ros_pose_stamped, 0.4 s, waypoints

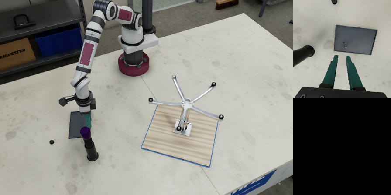R 312 -347 67, -1 -3 -100, -95 31 0, 23. Camera 1041 -421 1014, -59 28 -75, 43 90 0
pose: {position: {x: 0.3122, y: -0.3471, z: 0.0673}, orientation: {x: 0.588, y: -0.809, z: 0.009, w: 0.012}}
gripper: {position: 0.0235}

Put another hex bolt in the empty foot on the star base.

pose: {position: {x: 0.2964, y: -0.3653, z: 0.0313}, orientation: {x: 0.551, y: -0.834, z: 0.000, w: -0.002}}
